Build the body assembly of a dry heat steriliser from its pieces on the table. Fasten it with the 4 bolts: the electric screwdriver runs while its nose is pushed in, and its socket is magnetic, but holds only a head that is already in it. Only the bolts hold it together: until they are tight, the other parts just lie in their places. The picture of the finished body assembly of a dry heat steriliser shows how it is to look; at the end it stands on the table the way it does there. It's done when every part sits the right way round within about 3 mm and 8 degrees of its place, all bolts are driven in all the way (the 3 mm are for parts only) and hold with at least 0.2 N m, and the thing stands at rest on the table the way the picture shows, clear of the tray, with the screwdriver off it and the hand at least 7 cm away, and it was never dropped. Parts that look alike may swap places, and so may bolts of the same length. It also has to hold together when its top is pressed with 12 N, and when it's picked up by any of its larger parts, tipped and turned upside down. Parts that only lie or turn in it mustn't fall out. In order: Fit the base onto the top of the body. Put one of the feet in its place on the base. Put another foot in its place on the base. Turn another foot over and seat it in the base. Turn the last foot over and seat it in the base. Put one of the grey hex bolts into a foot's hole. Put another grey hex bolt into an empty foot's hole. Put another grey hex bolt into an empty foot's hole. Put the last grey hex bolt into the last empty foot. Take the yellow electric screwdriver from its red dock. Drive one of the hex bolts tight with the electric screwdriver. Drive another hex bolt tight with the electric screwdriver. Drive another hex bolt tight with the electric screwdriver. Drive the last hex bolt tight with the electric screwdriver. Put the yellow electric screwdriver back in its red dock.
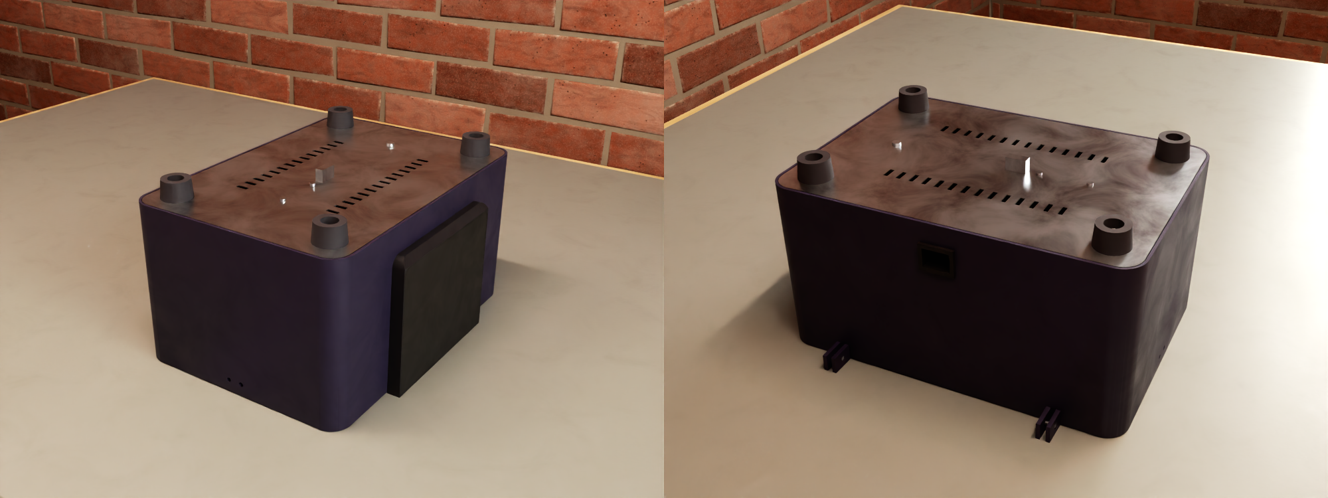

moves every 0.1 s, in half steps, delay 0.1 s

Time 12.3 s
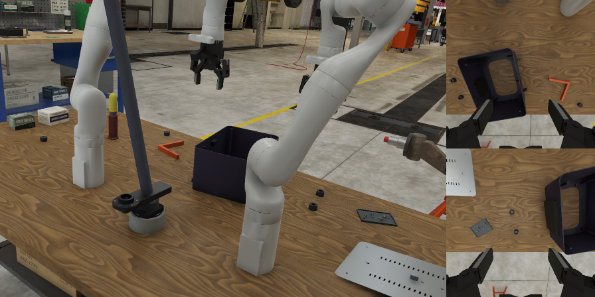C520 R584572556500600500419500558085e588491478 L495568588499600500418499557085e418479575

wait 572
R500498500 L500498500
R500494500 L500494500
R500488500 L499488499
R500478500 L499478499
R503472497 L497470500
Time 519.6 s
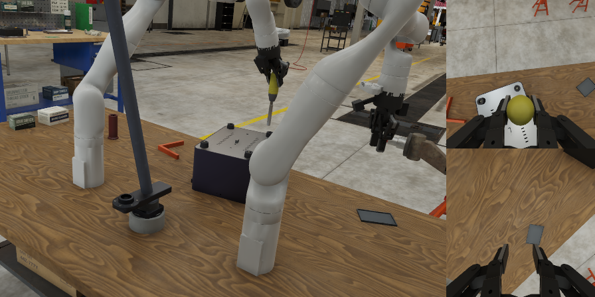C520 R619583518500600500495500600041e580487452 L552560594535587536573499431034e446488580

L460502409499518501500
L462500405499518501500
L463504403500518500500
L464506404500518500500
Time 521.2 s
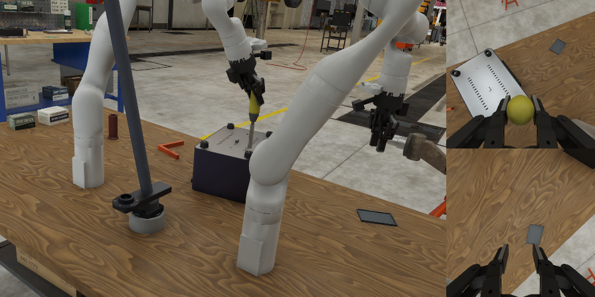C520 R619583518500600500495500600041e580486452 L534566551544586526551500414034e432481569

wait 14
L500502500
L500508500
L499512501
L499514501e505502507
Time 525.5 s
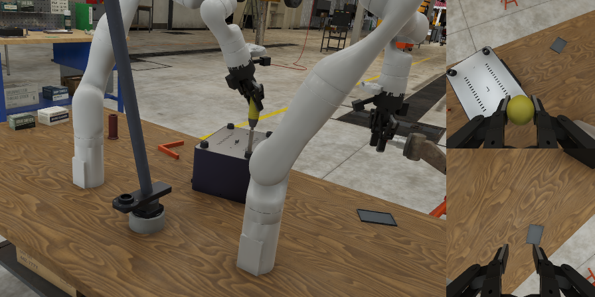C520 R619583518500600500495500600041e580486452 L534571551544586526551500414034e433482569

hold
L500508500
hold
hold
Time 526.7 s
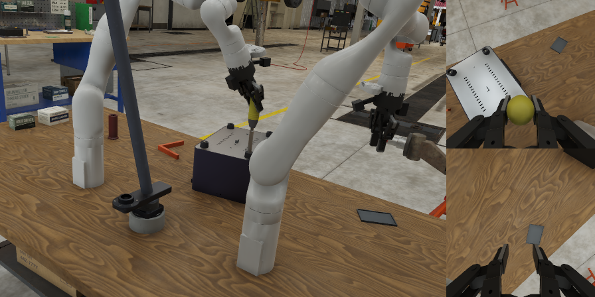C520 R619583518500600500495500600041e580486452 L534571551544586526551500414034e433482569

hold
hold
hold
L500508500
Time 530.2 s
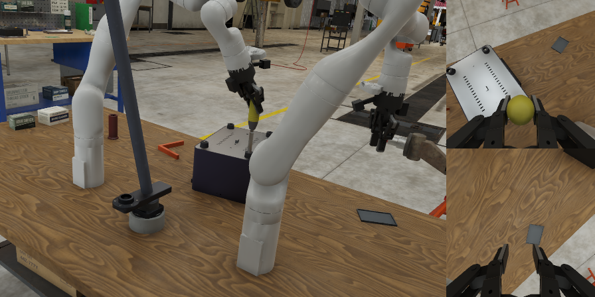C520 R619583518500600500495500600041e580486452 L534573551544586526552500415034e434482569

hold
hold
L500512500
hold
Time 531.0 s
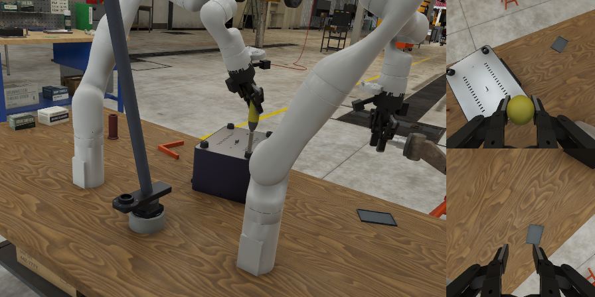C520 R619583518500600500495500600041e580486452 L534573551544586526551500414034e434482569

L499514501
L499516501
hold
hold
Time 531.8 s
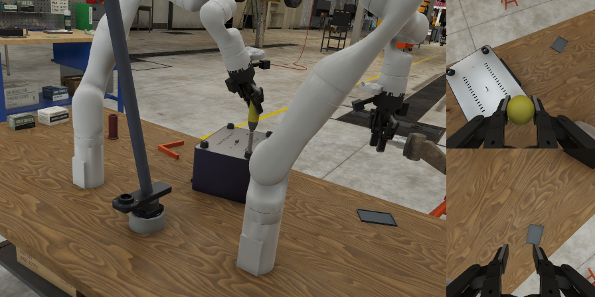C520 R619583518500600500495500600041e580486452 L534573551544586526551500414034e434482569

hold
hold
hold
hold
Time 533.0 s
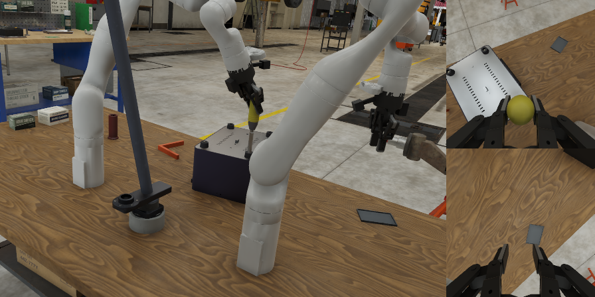C520 R619583518500600500495500600041e580486452 L534573551544586526551500414034e434482569

hold
hold
hold
hold
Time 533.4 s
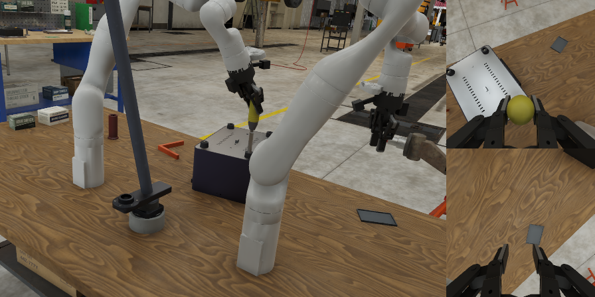C520 R619583518500600500495500600041e580486452 L534573551544586526551500414034e434482569

hold
hold
hold
hold
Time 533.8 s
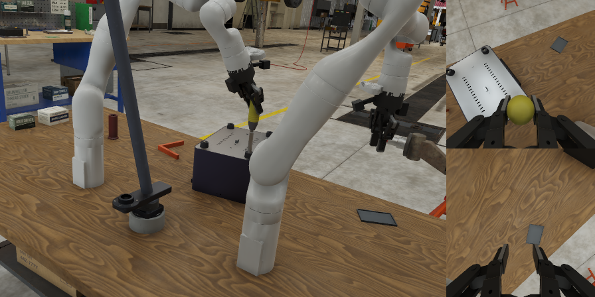C520 R619583518500600500495500600041e580486452 L534573551544586526551500414034e434482569

hold
hold
hold
hold
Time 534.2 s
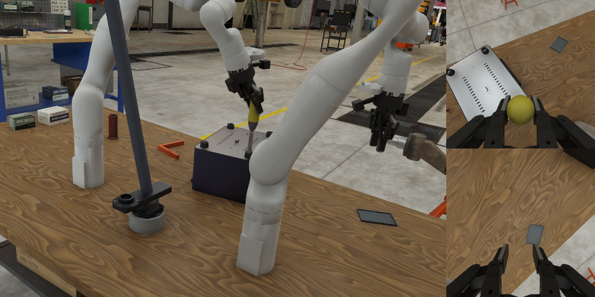C520 R619583518500600500495500600041e580486452 L534573551544586526551500414034e434482569

hold
hold
hold
hold
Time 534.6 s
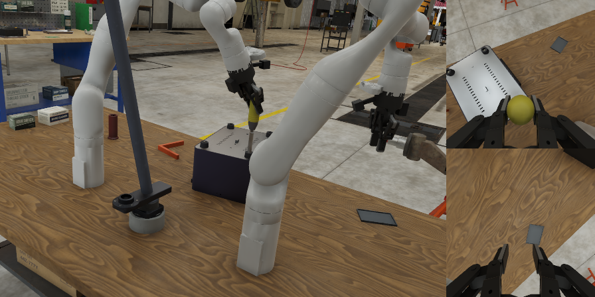C520 R619583518500600500495500600041e580486452 L534573551544586526551500414034e434482569

hold
L499512501
L497506500
L497494500
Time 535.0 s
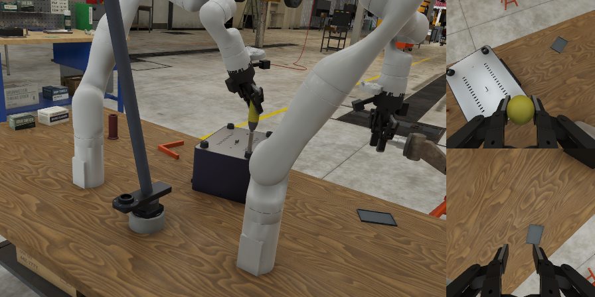C520 R619583518500600500495500600041e580486452 L534573551545586526551499414034e433482569

L499478501
L497460503
L495438506
L482442508
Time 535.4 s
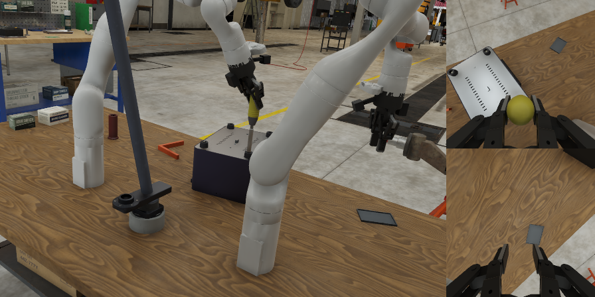C520 R619583518500600500495500600041e580486452 L533565551544586525551499414034e431481569

L465460515
L448472523
L430488531
L416500535
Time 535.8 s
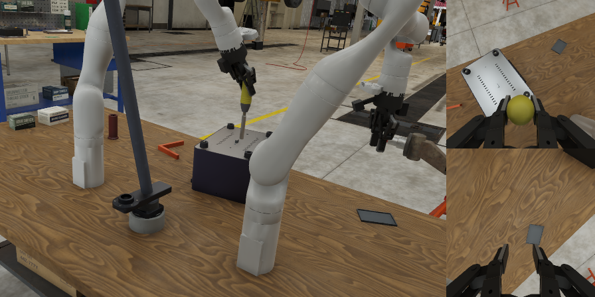C520 R619583518500600500495500600041e580487452 L523560556544586525551500414034e417478567

L409504534
L411508531
L418512532
L432516528
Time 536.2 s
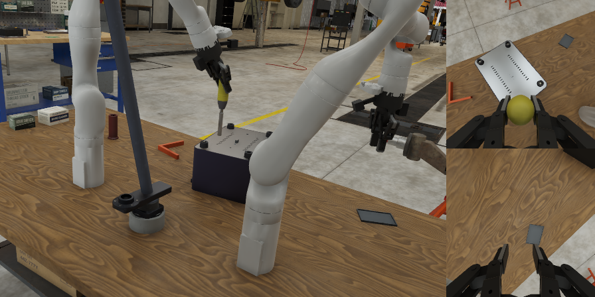C520 R619583518500600500495500600041e580487452 L505562563544586525551499414034e394477557

L450516520
L468516512500498503500
L483510504
L494506500
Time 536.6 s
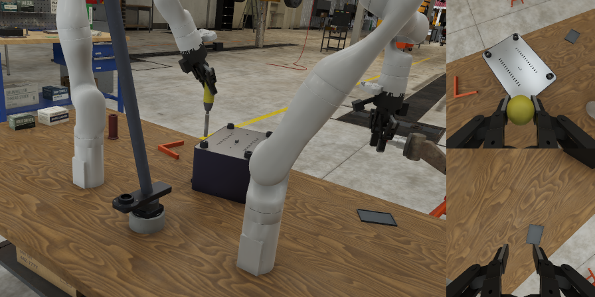C520 R619583518500600500495500600041e580487452 L497566566543587526552500414034e386478552

hold
hold
hold
hold
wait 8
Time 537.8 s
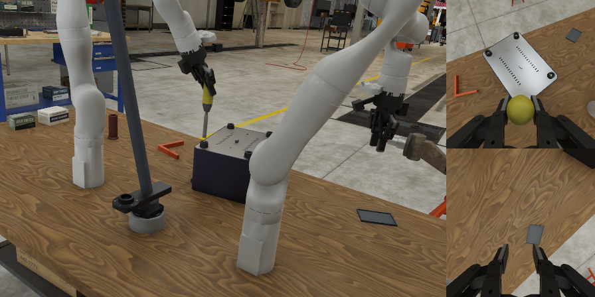C520 R619583518500600500495500600041e580486452 L497566566543587526552500414034e386478552

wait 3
L500502500
L500506500
L500510500
L501512501
L501512501
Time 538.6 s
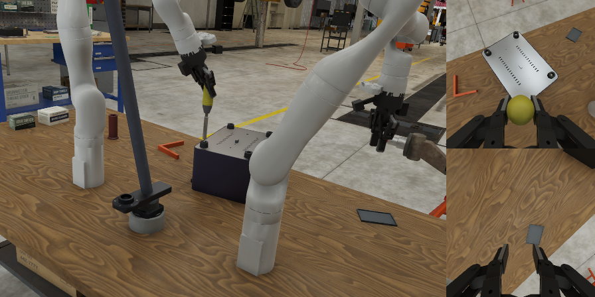C520 R619583518500600500495500600041e580486452 L497568566543587526552500414034e387478553

L499510501
hold
L499502499
L500502500
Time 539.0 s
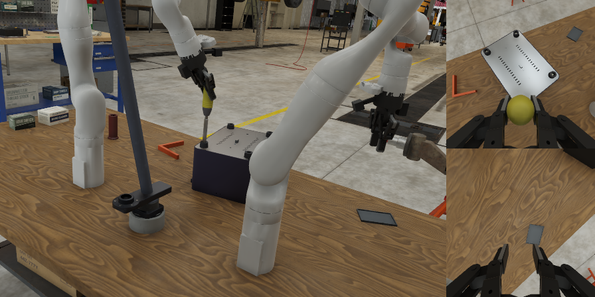C520 R619583518500600500495500600041e580486452 L497569566543587526552500414034e387478553

L499502501
L499502501
L499504501
L500504500
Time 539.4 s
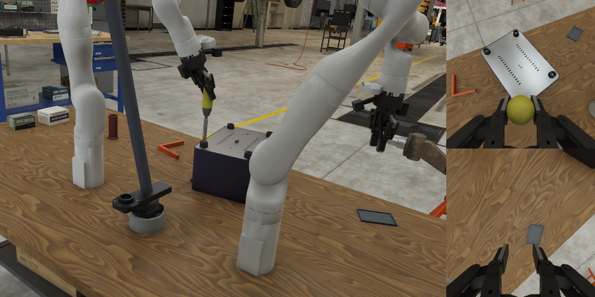C520 R619583518500600500495500600041e580486452 L497570566543587525552499414034e387478553

hold
L500506500
L501506501501500499500
hold
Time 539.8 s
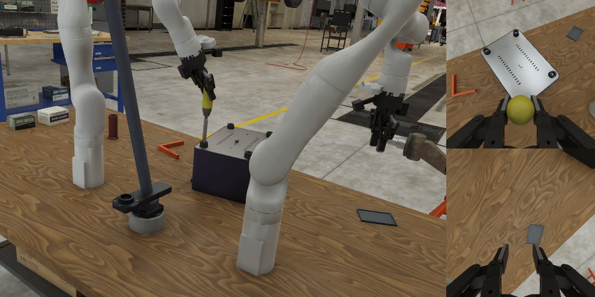C520 R619583518500600500495500600041e580486452 L497570566543587525552500414034e388478553

L500506500
hold
hold
L499508501
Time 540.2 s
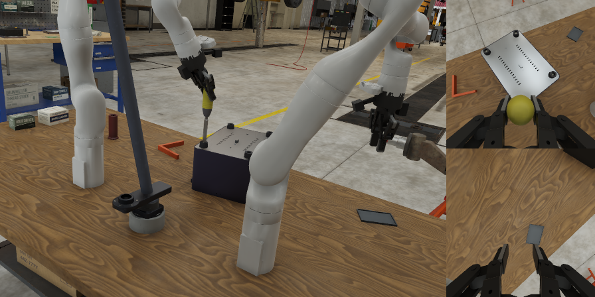C520 R619583518500600500495500600041e580486452 L497570566543586526552500414034e388478553

hold
L499508501
L499508501
hold
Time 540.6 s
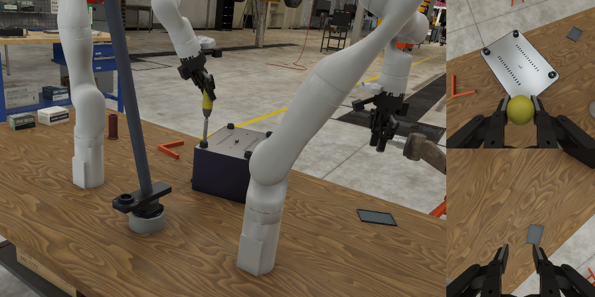C520 R619583518500600500495500600041e580486452 L497570566544586526551499414034e387478553

L497510500
hold
hold
L499510499
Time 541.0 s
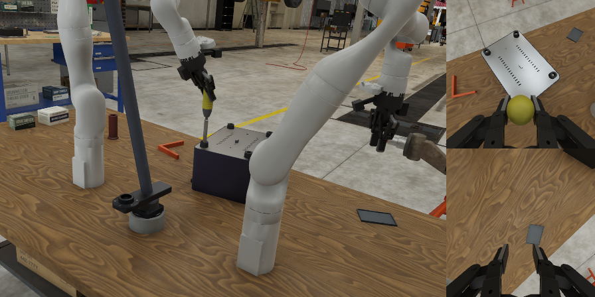C520 R619583518500600500495500600041e580486452 L497570566544586526552500414034e387478553

L500512500
L497508500
L497508500
hold
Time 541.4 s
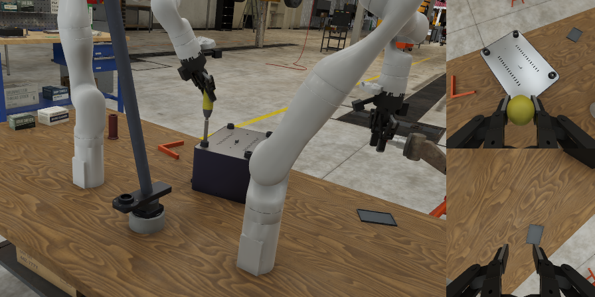C520 R619583518500600500495500600041e580486452 L497571566544586526552499414034e387478553

hold
hold
hold
L496510502
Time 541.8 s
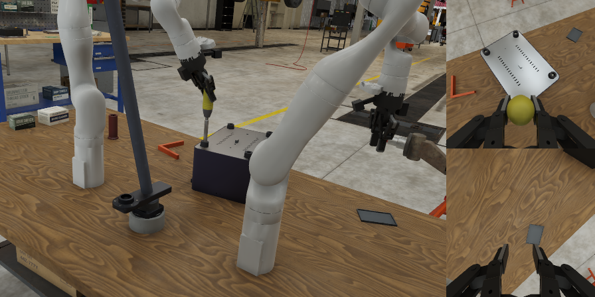C520 R619583518500600500495500600041e580486452 L498571566544586526552499414034e387478553

hold
hold
L497510500
hold
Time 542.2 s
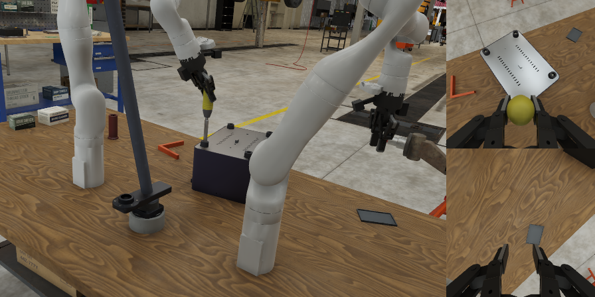C520 R619583518500600500495500600041e580486452 L497571566544586526552499414034e387478553

hold
hold
hold
hold
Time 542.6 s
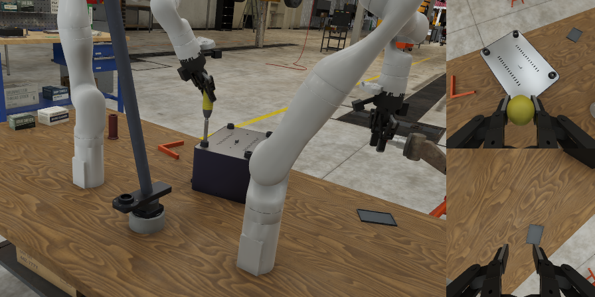C520 R619583518500600500495500600041e580486452 L497571566544586526552499414034e387478553

hold
hold
hold
hold
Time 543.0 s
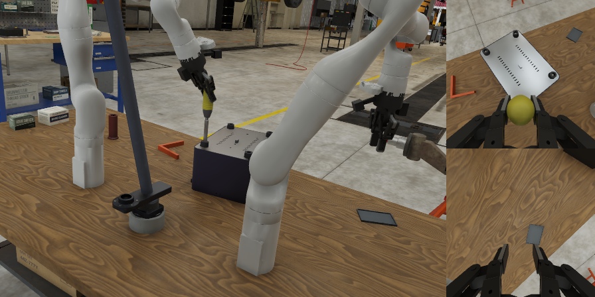C520 R619583518500600500495500600041e580486452 L497571566544586526552499414034e387478553

hold
hold
hold
hold
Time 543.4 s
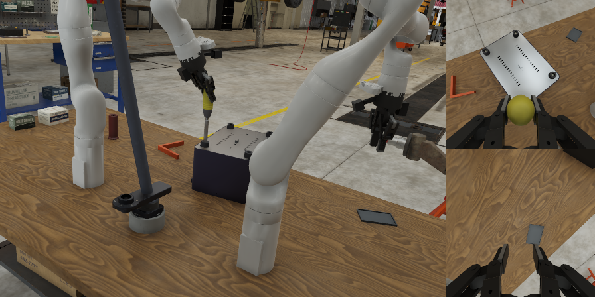C520 R619583518500600500495500600041e580486452 L497571566544586526552499414034e387478553

hold
hold
hold
hold
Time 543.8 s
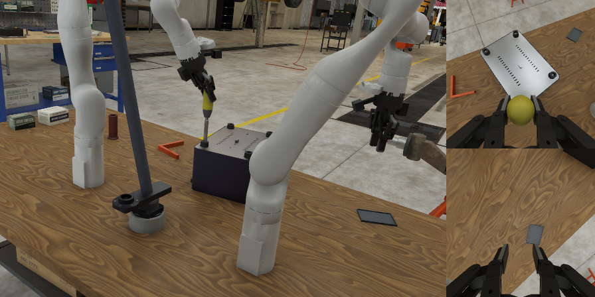C520 R619583518500600500495500600041e580486452 L497571566544586526552499414034e387478553

hold
hold
hold
hold
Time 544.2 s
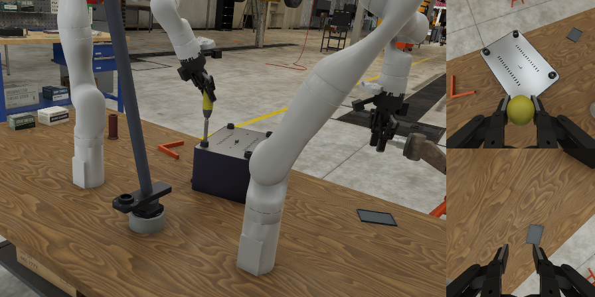C520 R619583518500600500495500600041e580486452 L497571566544586526552499414034e387478553

hold
hold
hold
hold
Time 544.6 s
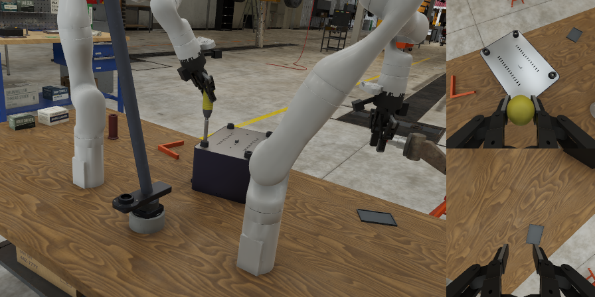C520 R619583518500600500495500600041e580486452 L497571566544586526552499414034e387478553

hold
hold
hold
hold
